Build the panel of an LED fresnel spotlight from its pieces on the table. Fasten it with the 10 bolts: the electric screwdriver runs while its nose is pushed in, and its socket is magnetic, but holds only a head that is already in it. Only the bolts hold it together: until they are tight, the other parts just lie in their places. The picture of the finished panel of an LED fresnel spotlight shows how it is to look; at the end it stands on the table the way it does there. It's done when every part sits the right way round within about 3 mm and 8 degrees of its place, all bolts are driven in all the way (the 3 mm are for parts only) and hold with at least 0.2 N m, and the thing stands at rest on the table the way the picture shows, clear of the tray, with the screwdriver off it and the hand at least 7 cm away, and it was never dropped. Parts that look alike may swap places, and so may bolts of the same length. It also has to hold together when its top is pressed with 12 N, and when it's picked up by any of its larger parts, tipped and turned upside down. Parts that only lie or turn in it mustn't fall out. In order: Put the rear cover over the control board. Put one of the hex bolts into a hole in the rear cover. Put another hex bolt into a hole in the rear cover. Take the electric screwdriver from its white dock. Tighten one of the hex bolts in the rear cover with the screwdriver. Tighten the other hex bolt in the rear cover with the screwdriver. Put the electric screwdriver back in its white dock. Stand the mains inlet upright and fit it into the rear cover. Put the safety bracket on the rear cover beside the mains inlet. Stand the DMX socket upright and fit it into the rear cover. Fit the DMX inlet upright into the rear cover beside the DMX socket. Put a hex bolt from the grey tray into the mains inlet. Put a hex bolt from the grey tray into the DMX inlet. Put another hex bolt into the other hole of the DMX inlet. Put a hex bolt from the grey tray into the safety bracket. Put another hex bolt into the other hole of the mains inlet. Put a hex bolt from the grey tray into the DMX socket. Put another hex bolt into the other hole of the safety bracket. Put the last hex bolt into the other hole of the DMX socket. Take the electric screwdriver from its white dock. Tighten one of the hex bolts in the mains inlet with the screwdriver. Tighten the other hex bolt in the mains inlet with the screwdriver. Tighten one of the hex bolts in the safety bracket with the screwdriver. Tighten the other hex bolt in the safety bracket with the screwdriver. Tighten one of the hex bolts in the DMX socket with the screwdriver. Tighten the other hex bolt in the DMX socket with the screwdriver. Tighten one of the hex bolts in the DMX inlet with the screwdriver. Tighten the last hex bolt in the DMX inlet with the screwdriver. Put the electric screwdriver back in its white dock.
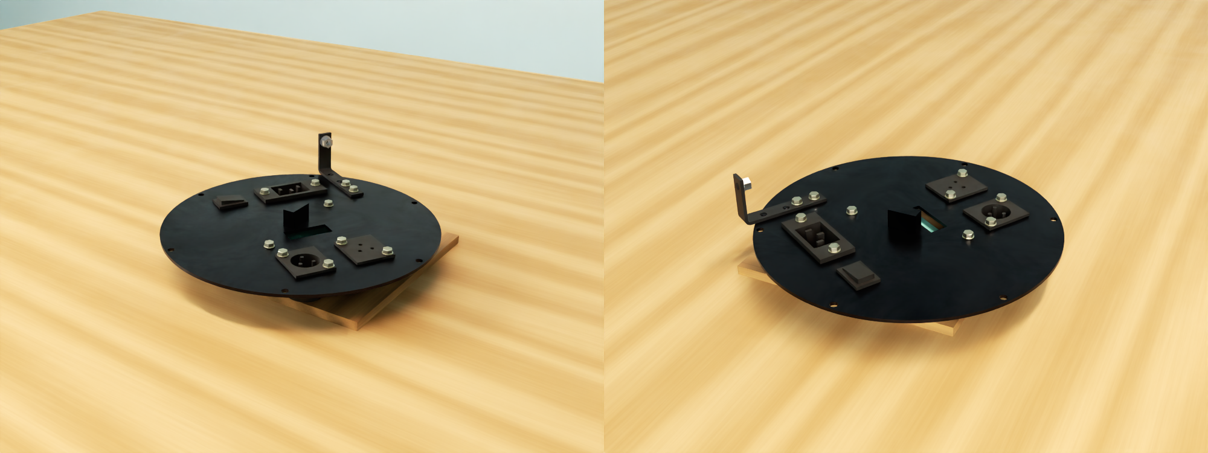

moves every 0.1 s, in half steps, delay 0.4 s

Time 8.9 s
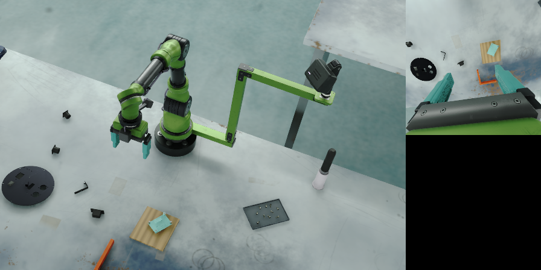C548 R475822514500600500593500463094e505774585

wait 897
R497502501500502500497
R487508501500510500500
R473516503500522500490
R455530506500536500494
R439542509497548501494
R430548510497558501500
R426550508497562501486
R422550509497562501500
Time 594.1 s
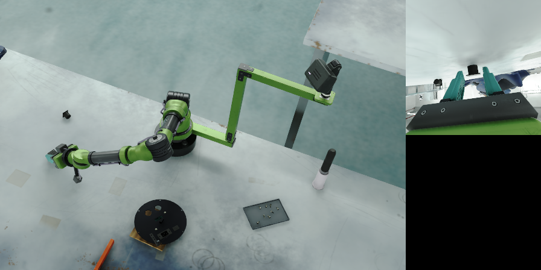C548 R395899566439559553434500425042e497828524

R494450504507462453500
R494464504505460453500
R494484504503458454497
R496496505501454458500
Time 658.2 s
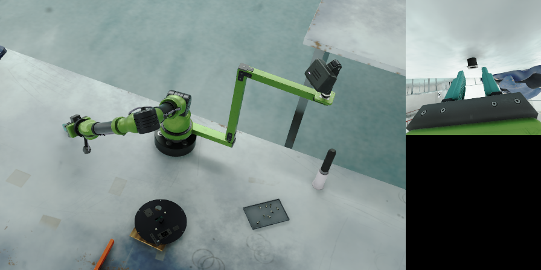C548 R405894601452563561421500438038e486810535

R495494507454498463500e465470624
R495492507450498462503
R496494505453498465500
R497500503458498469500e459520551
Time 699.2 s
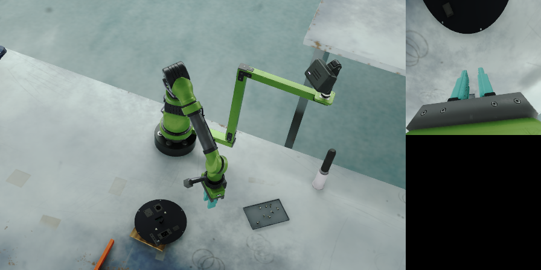C548 R543884510499600502460498592023e507782560

R571508510501440498500
R570514512501438498500
R572520513501438498500
R574526513501440496503
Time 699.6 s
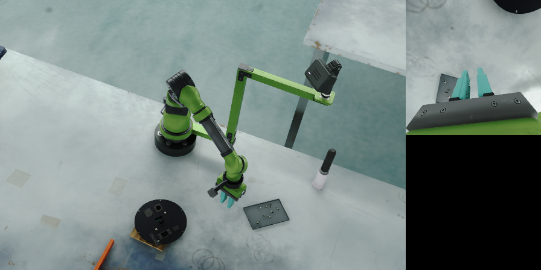C548 R560885511499600503420498560020e511786553

R573530515501440496500
R566532512501444498495
R554532510499454497500
R536532507499468497500
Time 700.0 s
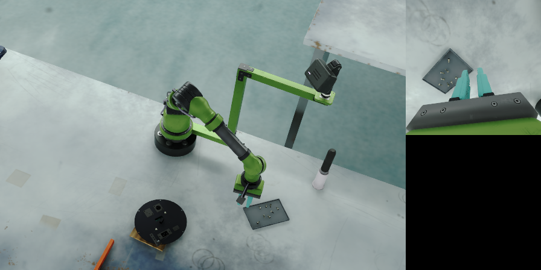C548 R576888514499600503402498517020e518792546

R516530504501486498505
R504524500
R500512500500500500500
hold
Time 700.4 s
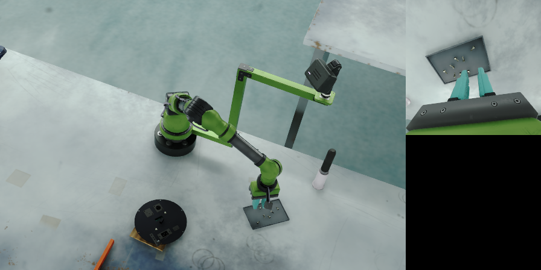C548 R590894516499600504403500477023e527800540

hold
hold
hold
hold
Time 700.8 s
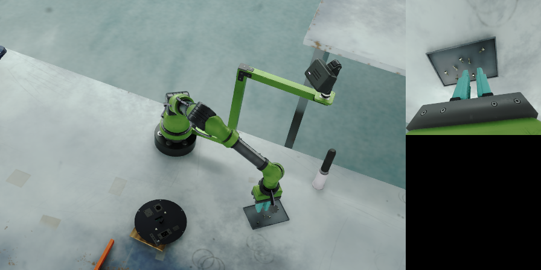C548 R592899517499600504404500471018e529804538

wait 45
R500502500500500500495
R502506501
R502510501
R502510501500500500496
R502510501
R503510499498502499500
R501512498
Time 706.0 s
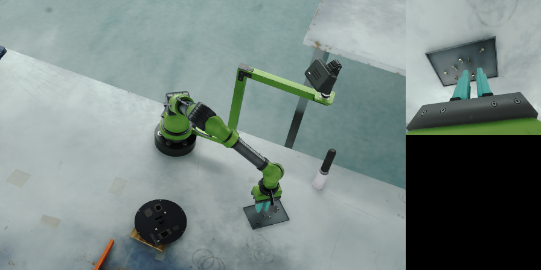C548 R592900517499600504404500471014e529804538

R500512500500500500500
R499508502
hold
R500502500500500500497
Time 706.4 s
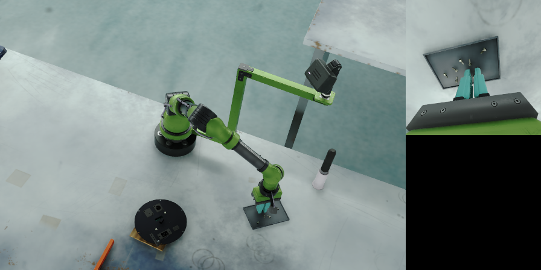C548 R593902517499600503404500471010e530805537

hold
hold
R501502503500500500497
hold
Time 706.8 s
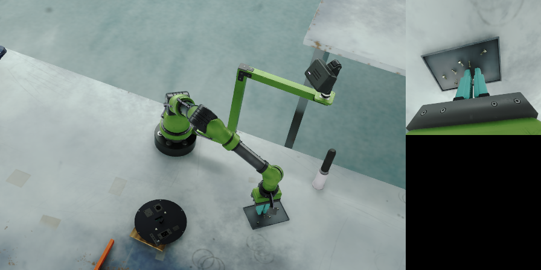C548 R593904517499600503404500471010e530805537

hold
hold
hold
hold
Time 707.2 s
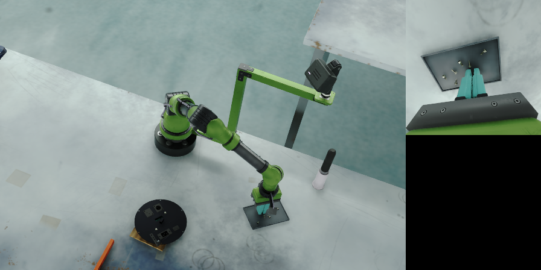C548 R593904517499600503404500471006e530805537

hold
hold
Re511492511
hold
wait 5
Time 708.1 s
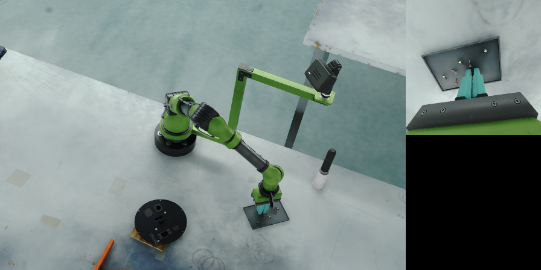C548 R593904517499600503404500471006e532804538

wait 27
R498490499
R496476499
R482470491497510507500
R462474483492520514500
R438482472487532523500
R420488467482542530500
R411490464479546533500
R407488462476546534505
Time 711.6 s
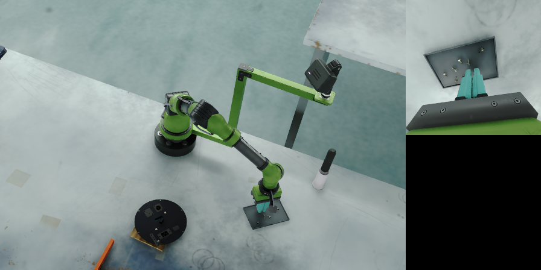C548 R592900517499600503404500472006e531802540

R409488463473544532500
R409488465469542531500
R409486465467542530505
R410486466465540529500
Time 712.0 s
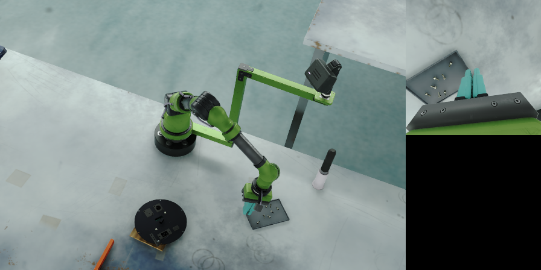C548 R578897511480598495402480499007e532797545

R410486467464538527500
R410488467460536525500
R410486467456534526500
R409486469456532526500
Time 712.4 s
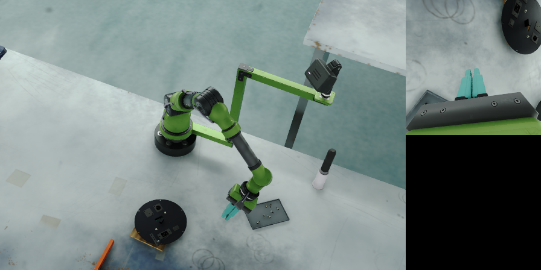C548 R555894502452587485417461540006e534795548

R409484469452530524500
R411484470450526524500
R416484474451522522500
R423486477454518519500
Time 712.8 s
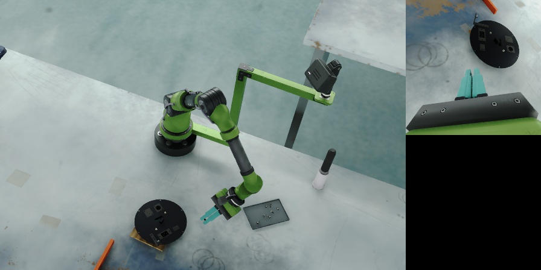C548 R536891495432570478440464572006e537796548

R444498485465514514500
R467510492479508509500
R486520497490504505500
R496524500
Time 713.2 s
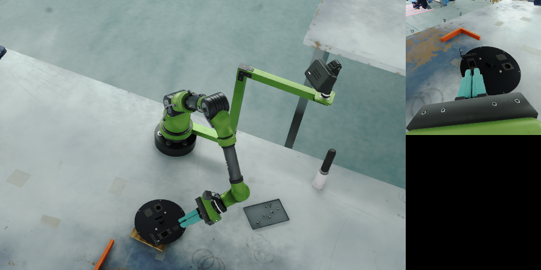C548 R519888489418550473459482590006e540800546

R500518500
hold
hold
hold
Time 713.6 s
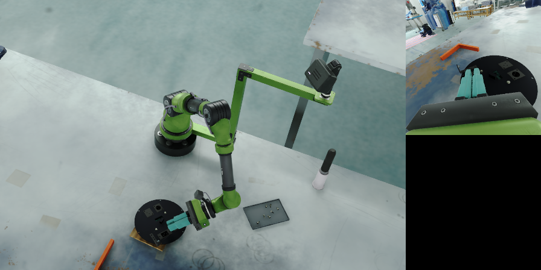C548 R508888486411535471468500595006e541804543

hold
hold
hold
hold
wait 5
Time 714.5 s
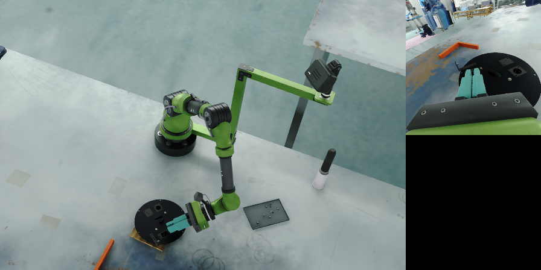C548 R508891486411535471469500595006e542806542

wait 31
R500500500502500501500
R499500497
R499500497502500501500
R498500499502500501500
R500500500
hold
hold
hold
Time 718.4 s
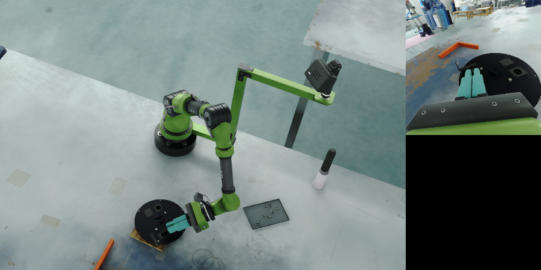C548 R508891486411535471469499595006e542806542

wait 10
R500502500
R500504500
R500504500
R500504500
R500504500
R500504500
R500504500
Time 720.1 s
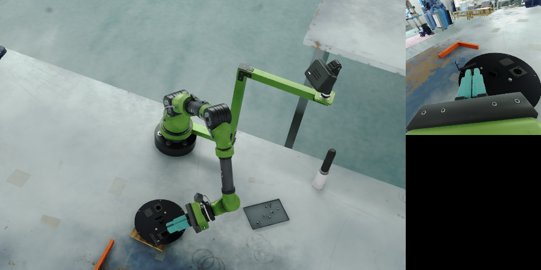C548 R508892486411535471469499595006e542806541

R500504500
R500504500
hold
hold
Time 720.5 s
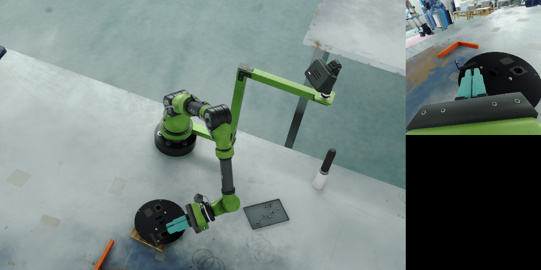C548 R508892486411535471469499595006e542807541

hold
hold
Re516500508
hold
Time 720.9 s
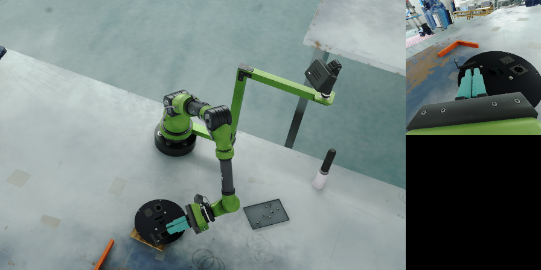C548 R508893486411535471469499595006e542807541

hold
hold
hold
hold
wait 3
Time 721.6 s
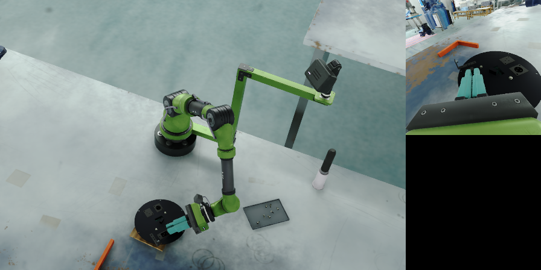C548 R508893486411535471469499595006e544808542

hold
hold
hold
R500500500500500500515
R500500500500500500506
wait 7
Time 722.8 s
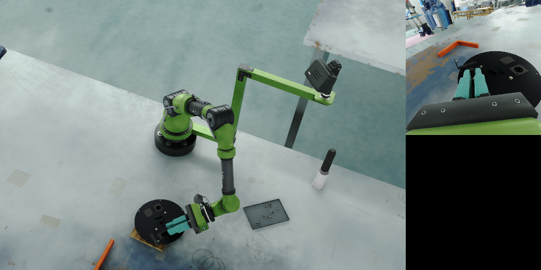C548 R508893486411535471469499595012e544808542

hold
hold
hold
hold
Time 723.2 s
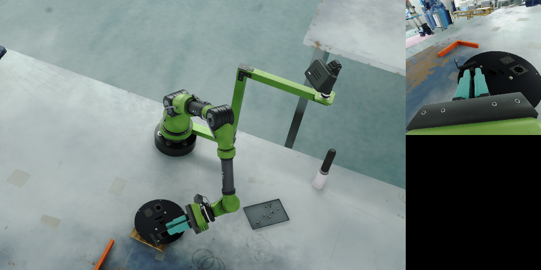C548 R508893486411535471469499595012e544808542

hold
hold
hold
hold
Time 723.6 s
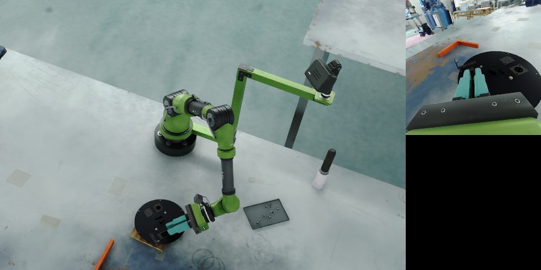C548 R508893486411535471469499595012e544808542

hold
hold
hold
hold
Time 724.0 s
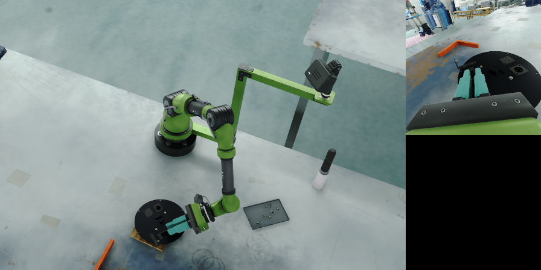C548 R508893486411535471469499595012e544808542

hold
hold
hold
hold
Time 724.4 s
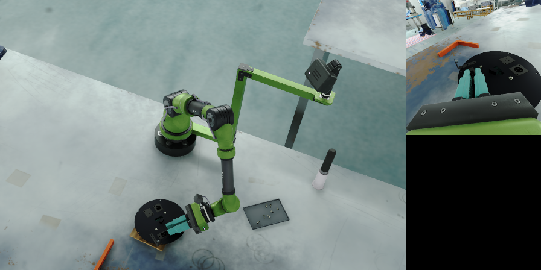C548 R508893486411535471469499595012e544808542

hold
hold
hold
hold
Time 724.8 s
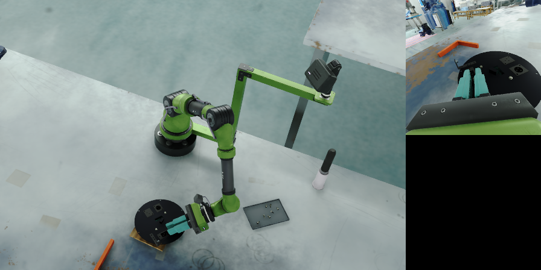C548 R508893486411535471469499595012e544808542

hold
hold
hold
hold
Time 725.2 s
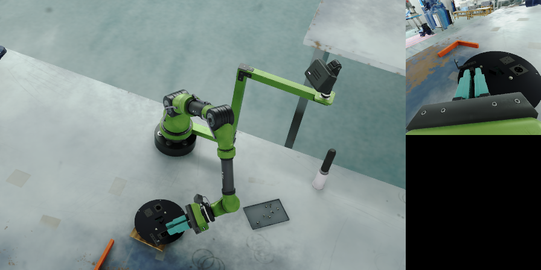C548 R508893486411535471469499595012e544808542

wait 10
R500492500
R500478500
R513474505506498496500e485476511
R537482510515496489500
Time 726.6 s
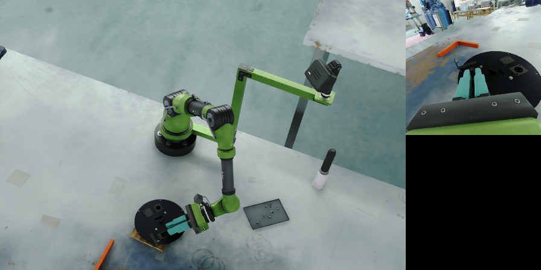C548 R508893486411535471469499595012e544808542

R560494517524492481504
R581504523531488475500
R594508530537486471500
R599510532537484469500
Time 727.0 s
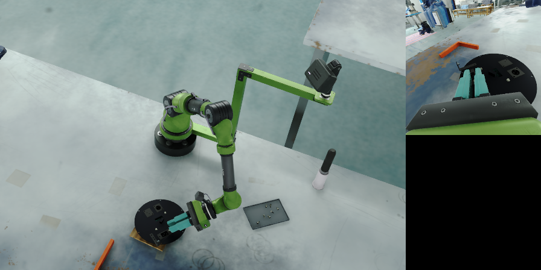C548 R509890486411537471468497595012e543804543

R599512532536480469500
R601512532534480468500
R600512534532478467500
R600510536532476467500
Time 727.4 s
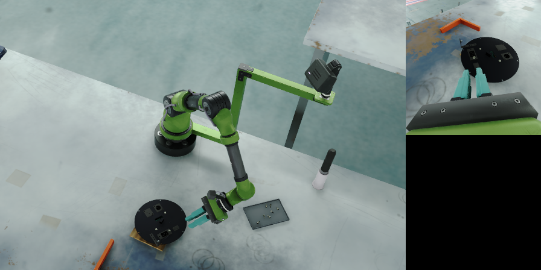C548 R528890492424560476457481588016e540799547

R599510538530476467504
R601508539526474465500
R599508542524474466500
R599506544524474466500
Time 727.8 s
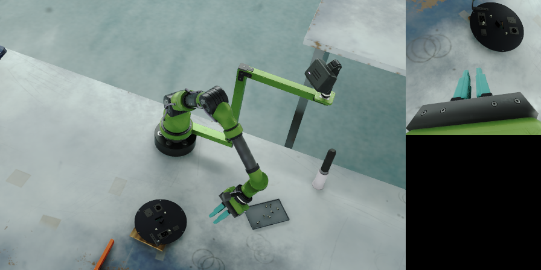C548 R550892499444581483438473574016e538796549

R597506544523472464500
R599506542519470462500
R592508540515474465500
R576510536513478471500
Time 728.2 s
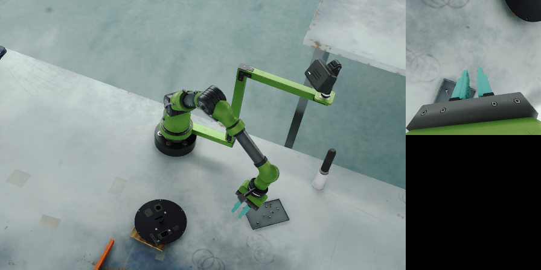C548 R569894507466593490421477558020e536795549

R551518524510486480503
R524524511504494491500
R506522502
R500512500
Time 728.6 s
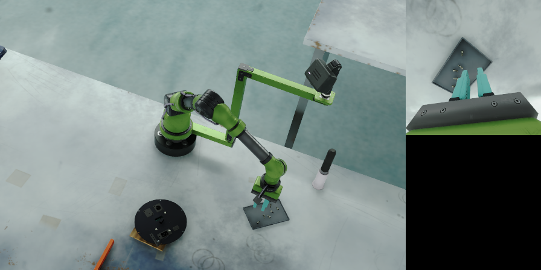C548 R591895517495600501407495535020e535797546

R498504499500500500495
hold
hold
R500500500500500500505
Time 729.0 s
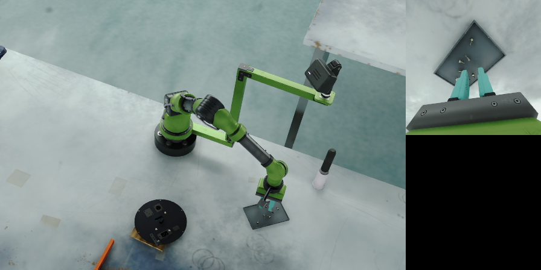C548 R596899519501600503405500531023e535800543

hold
hold
hold
hold
